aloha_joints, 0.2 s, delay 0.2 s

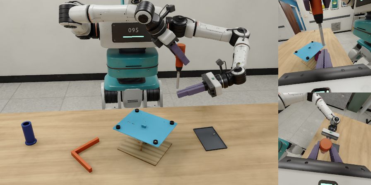R joints 115 6 -94 76 -41 62 140, 408 182 1105, -17 63 -76, 97 25 0, 37. L joints 67 75 -84 100 -21 62 -97, 412 182 945, -1 -95 -31, -100 1 0, 2. Torso joints 316. Base. Camera 1355 -82 1503, -86 8 -50, 9 100 0
[1.169, 1.305, -1.460, 1.741, -0.374, 1.078, -1.699, 0.01, 2.012, 0.106, -1.648, 1.328, -0.707, 1.083, 2.443, 0.29, 0.316, 0.000, 0.000, 0.000]

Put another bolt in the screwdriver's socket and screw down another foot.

[1.247, 1.302, -1.586, 1.720, -0.219, 1.097, -1.814, 0.03, 2.037, 0.101, -1.668, 1.317, -0.670, 1.083, 2.427, 0.22, 0.311, 0.000, 0.000, 0.000]
